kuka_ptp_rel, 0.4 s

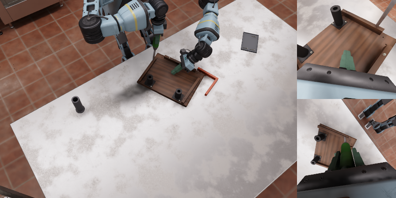R joints 126 37 -88 120 -82 92 23, 413 -125 969, -1 0 -100, -87 50 0, 36. L joints 99 7 -90 56 -58 59 -97, 543 -93 792, -24 -69 -69, -81 53 -25, 0. Torso joints 387. Base. Camera 1117 -696 1961, -39 29 -88, 59 81 1

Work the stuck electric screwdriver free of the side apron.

R: PTP_REL {A1 -0.88, A2 0.54, A3 0.87, A4 0.93, A5 -0.25, A6 0.42, A7 -15.75}
L: PTP_REL {A1 -0.11, A2 -0.06, A3 -0.01, A4 -0.14, A5 0.02, A6 0.00, A7 -0.11}
L: GRIP(0.2)
